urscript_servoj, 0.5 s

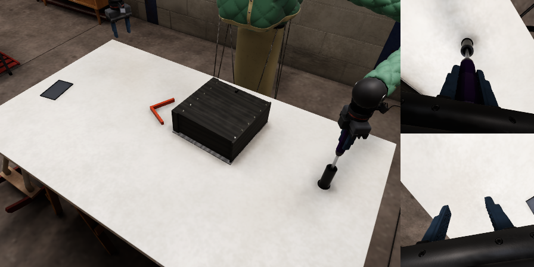R joints 64 81 -68 128 -96 89 -28, 559 -435 1045, 0 0 -100, 96 -27 0, 59. L joints 69 81 -75 98 86 -84 -39, 679 660 1005, 0 0 -100, 83 55 0, 27. Torso joints 757. Base. Camera 1524 628 1758, -59 -38 -71, -54 84 0
servoj([1.1093, 1.4197, -1.1876, 2.2393, -1.6682, 1.5481, -0.4894]) # right
rq_move(117) # right
servoj([1.1965, 1.4117, -1.3129, 1.7146, 1.4985, -1.4643, -0.6881]) # left
rq_move(192) # left
set_torso([0.757])
set_base([0.000, 0.000, 0.0000])

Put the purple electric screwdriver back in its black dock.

servoj([1.1140, 1.4210, -1.1836, 2.2411, -1.6622, 1.5541, -0.4891]) # right
servoj([1.2044, 1.3963, -1.4330, 1.6888, 1.4815, -1.3525, -0.6892]) # left
rq_move(214) # left
set_torso([0.753])
set_base([0.000, 0.000, -0.0002])
